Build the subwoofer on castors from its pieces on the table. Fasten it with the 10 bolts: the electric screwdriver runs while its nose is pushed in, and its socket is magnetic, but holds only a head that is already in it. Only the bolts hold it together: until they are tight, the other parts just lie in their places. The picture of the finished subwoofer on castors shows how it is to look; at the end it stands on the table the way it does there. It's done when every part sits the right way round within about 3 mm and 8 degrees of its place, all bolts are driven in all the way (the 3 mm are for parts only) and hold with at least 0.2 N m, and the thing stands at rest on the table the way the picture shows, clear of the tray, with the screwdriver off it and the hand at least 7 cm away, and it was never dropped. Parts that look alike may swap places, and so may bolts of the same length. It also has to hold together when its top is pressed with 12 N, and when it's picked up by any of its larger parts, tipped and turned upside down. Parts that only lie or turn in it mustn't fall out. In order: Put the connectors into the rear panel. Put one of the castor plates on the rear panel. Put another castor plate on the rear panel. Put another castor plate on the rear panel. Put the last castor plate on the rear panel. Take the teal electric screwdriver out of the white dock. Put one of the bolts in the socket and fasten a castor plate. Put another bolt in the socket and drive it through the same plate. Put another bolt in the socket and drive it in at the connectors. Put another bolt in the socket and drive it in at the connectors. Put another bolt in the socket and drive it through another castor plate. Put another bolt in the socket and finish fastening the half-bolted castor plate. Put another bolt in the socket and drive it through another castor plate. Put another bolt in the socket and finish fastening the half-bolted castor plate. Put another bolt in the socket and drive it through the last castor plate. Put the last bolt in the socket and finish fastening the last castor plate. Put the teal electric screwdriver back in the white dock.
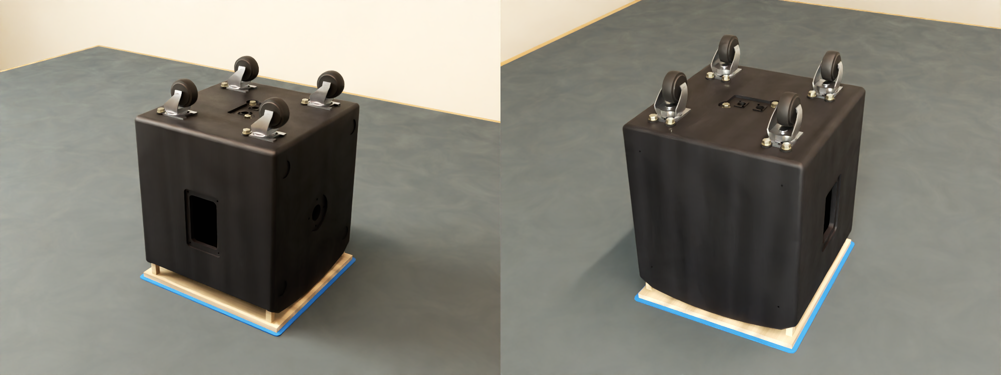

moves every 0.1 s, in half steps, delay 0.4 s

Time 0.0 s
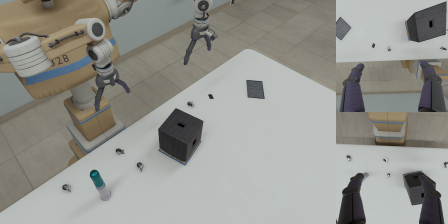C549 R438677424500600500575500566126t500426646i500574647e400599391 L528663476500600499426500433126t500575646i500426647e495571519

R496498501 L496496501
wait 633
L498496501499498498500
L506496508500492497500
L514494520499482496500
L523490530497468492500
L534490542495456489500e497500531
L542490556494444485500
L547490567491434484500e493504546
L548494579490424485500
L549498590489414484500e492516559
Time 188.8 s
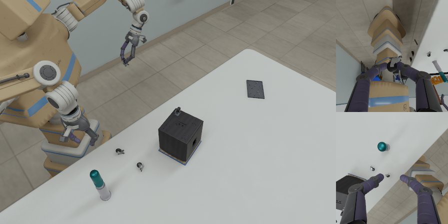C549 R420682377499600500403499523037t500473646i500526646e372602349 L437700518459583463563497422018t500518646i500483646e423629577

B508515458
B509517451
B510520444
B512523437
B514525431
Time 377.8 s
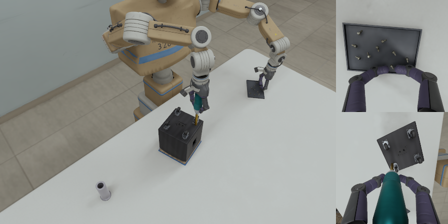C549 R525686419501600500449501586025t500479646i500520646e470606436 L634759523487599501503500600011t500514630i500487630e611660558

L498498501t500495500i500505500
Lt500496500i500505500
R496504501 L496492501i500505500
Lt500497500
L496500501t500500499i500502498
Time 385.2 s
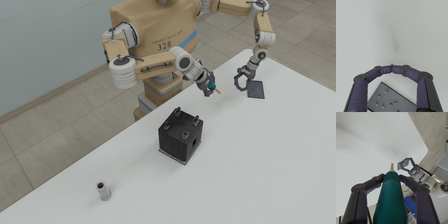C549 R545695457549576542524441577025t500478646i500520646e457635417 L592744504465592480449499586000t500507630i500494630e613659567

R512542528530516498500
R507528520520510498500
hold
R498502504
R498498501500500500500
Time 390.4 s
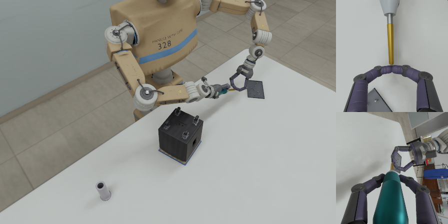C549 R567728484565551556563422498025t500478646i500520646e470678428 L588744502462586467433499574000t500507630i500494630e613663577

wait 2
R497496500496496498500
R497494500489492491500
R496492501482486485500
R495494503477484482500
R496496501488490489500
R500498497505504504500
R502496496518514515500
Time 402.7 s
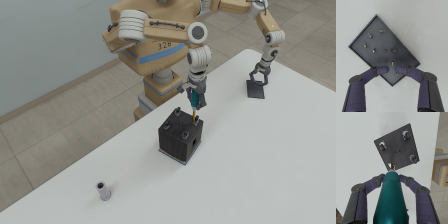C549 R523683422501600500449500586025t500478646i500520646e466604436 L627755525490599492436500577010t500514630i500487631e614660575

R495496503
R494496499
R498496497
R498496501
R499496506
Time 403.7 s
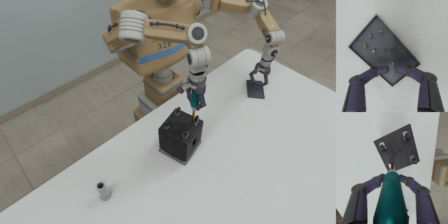C549 R523684422501600501449500586025t500478646i500520646e466604436 L627755525490599492436500576010t500514630i500487631e614660575

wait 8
R496498501
R496502501
R496504501
R497506502
R497508502
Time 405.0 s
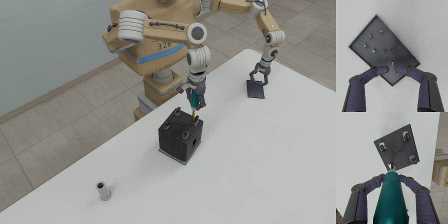C549 R522684421501600500449500586025t500479646i500520646e466604436 L627755525490599492436500577010t500514630i500487631e614660575

hold
hold
hold
R496504501
Rt500526488
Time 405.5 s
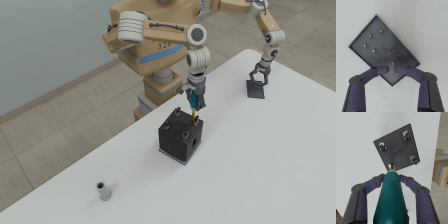C549 R522685422501600500449500586025t500479646i500520646e466605435 L627755525490599492436500576010t500514630i500487631e614660575

hold
hold
hold
Re508516490
R496504501 L497500500
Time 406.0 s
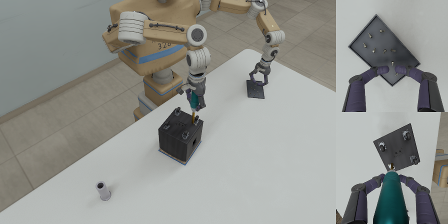C549 R522685421501600500449500586025t500479646i500520646e466605435 L627755525490599492436500577010t500514630i500487631e614660574

R496506501 L497504500500502500500
L496508501
L496508501
L494508499
L496508501
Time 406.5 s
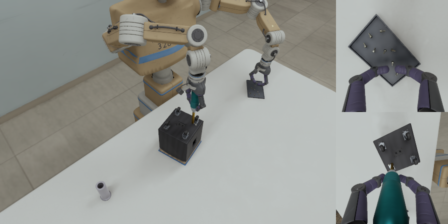C549 R522685421501600500448500586025t500479646i500520646e466607434 L627756525490599492436500577010t500514630i500487631e614660574

L496508501
R496506501 L498506501
L498506501
L498496501
hold
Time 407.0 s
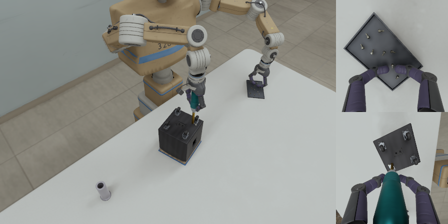C549 R522686421501600500448500586025t500479646i500520646e466607434 L626759525490599492436500577010t500514630i500487631e613661573

Lt500501501
hold
hold
hold
Lt500495500i500505500
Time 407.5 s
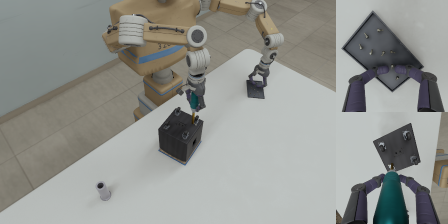C549 R522686421502600500448500586025t500479646i500520646e466607433 L627759525490599492436500577010t500514630i500487630e613662573

L497498500
R496504501i500463479 Li500505500
Lt500497500i500505500
R496506501 Lt500497500i500505500
Lt500497500
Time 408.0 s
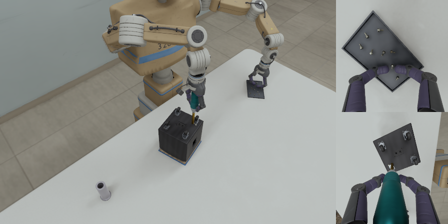C549 R522686421501600500448500586025t500479646i500520646e466607433 L627759525490599492436500577009t500513630i500487631e613662573

R496504501500500500500 Lt500501500i500501500
Lt500499498i500504497
Lt500498498i500506496
R496506501 Lt500497498
L497494500t500495497i500508495
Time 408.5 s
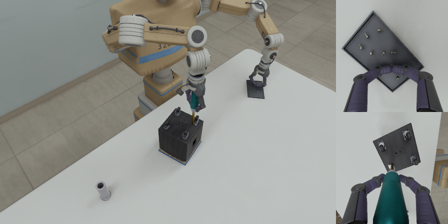C549 R522686421501600500448500586025t500478646i500520646e466607433 L627759525490599492436500577000t500507630i500494631e613662573

R496504501 L497490500
L497482500t500494497i500509495
L497478502
R496506501 L497476502
L496478501i500509494
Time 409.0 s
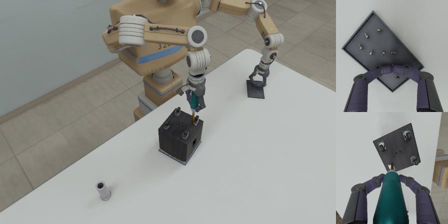C549 R522686422501600500448501586025t500478646i500520646e466607433 L627759525490599492436500577000t500508629i500494630e613662573

L497484500
hold
hold
hold
hold
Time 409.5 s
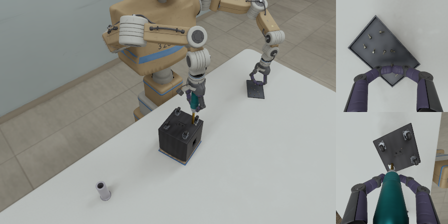C549 R522686422501600500448501586025t500478646i500520646e466607433 L626755525490599492436500577000t500507630i500494630e614660575

hold
hold
hold
hold
hold
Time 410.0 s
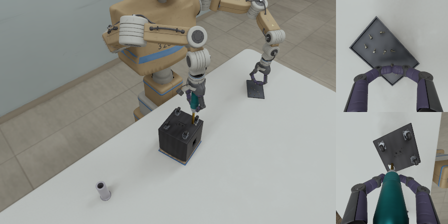C549 R522686421501600500448501586025t500478646i500520646e466607433 L627754525490599492436500577000t500507629i500494630e614659575

hold
hold
hold
hold
hold
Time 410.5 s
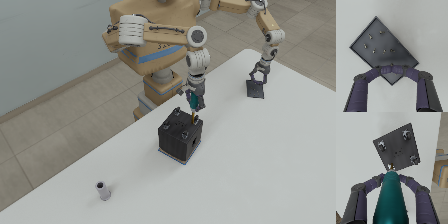C549 R522686421501600500448501586025t500478646i500520646e466607433 L627754525490599492436500577000t500507629i500494630e614659575

hold
hold
hold
hold
hold
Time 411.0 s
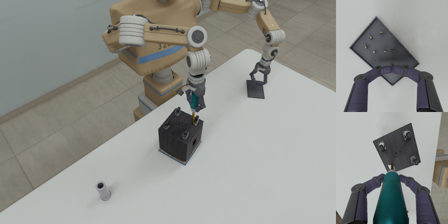C549 R522686421501600500448501586025t500478646i500520646e466607433 L627754525490599492436500577000t500507629i500494630e614659575

hold
hold
hold
hold
hold
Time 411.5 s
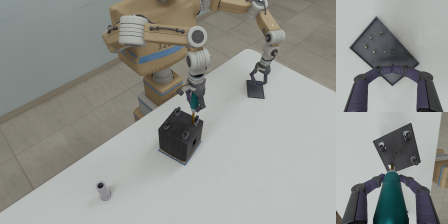C549 R522686421501600500448501586025t500478646i500520646e466607433 L627754525490599492436500577000t500507629i500494630e614659575

hold
hold
hold
hold
hold
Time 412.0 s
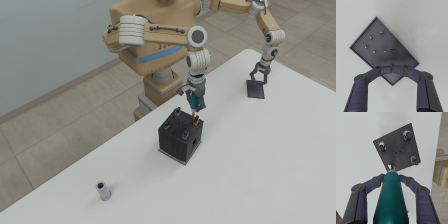C549 R522686421501600500448501586025t500478646i500520646e466607433 L627754525490599492436500577000t500507629i500494630e614659575

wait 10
R496498501 L498494501
R496486501 L498492501
R496472501 L494486499
R496456501e504474524 L490478497
R504446512504506495500 L479472490
R512446528509518491500 L461470483
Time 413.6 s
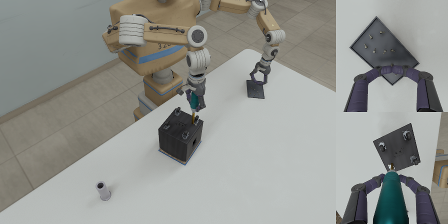C549 R522686421501600500448500586025t500478646i500520646e466607433 L627754525490599492436500577000t500507629i500494630e614659575

R526462548517530486500 L445472470
R540482567525542480500 L430472459
R544500574531548478500e481534462 L420476456500500503500
R545510576535550480500 L415480452494500509500
R542524571539548483500 L416486454487498516500
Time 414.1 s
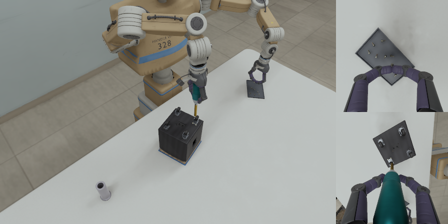C549 R525675425506600504456499590025t500478646i500520646e465602437 L621748522490599492436500577000t500507629i500494630e614657575

R537538564539546483500 L420490458479496527500e499514506
R536552558542546483500 L428494463476496532500
R532564556543546485500 L439498469474496533500
R528576551547544487500 L457500477477496526500t500495497
R526580548549540490500 L474498487483498517500
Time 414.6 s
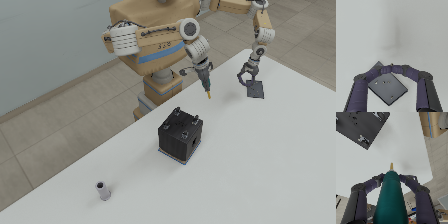C549 R537678444528592526495475597025t500478646i500520646e461611428 L601744509483597485435500576000t500507629i500494630e613658570

R526582548553538492500 L485498493490500510500
R526580550553536492500 L493498497496500505500
R522572546550532494500
R520566540547528497500
R515550529535520498500i500463480
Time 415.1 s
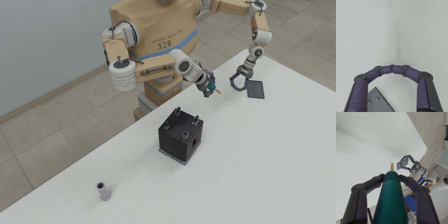C549 R546697458551574544526438574025t500478646i500520646e456637416 L588743502463587468433500575000t500507629i500495630e613663576

R511536519525512497500
R505522511516508499500
R501506504
R497498502
hold
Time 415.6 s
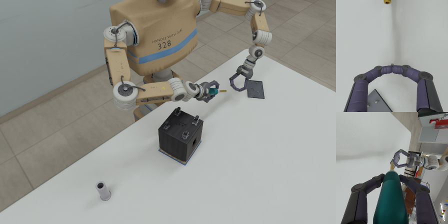C549 R552714468564553555538415538025t500478646i500520646e453664416 L588743502462586467433499575000t500507629i500495630e613664577

hold
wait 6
R501498504
R513506515503502505500
R527516528509506509500
R540526536511510509500 L498496501
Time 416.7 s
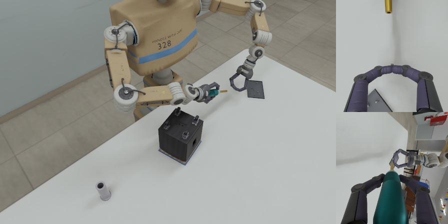C549 R552716469566550556538414532025t500478646i500520646e453669418 L588744502462586467433499575000t500507629i500495630e613664577

R541530537512510511500
R532522531510508508500
R522514524506506505500
R508504511502504503500
hold
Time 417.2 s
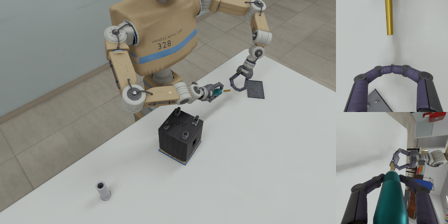C549 R559721475565550556545414525025t500478646i500520646e459672421 L588743502462586467433499575000t500507629i500495630e613664577

hold
hold
hold
hold
hold
hold
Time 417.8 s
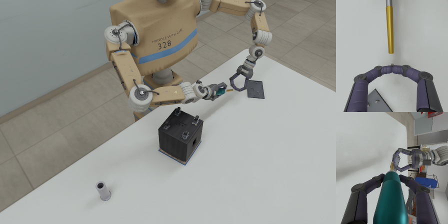C549 R563724480565551556549415520025t500478646i500520646e465676424 L588743502462586467433499575000t500507629i500495630e613664577

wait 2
R498496501
R505500507
R510504515
R513506518e522502511
R513504515499500498500
R509502506491494491500
R503498500486490488500
R497494502496498498500
R495494506510510510500
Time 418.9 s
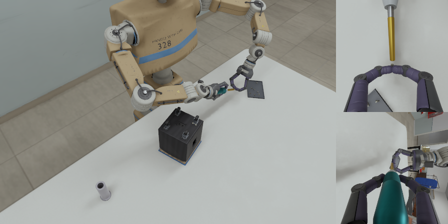C549 R566726483565551556549415520025t500478646i500520646e468677426 L588743502462586467433499575000t500507629i500495630e613664577

R495498503519514516500
R498500497519514516500
R499496496505504504500 L498496501
R500492500488490489500
R495496503480484482500
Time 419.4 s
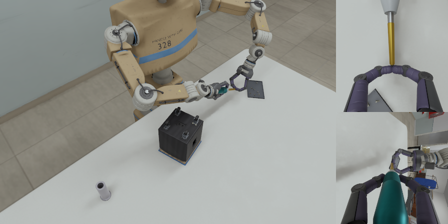C549 R567726484566551556549415520025t500478646i500520646e469677427 L588743502462586467433499575000t500507629i500495630e613664577

R492500503481486484500
R496498498495498496500
R502494496511510509500e507494503
R500494503520514518500
R495496506519514516500
